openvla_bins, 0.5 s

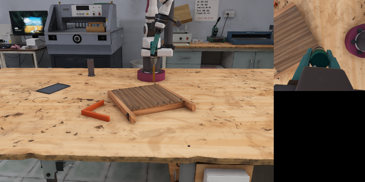R 81 -197 1114, -23 90 37, 21 -32 92, 35. Camera 384, -1 -94 -33

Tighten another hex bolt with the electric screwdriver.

132 134 128 128 128 128 81
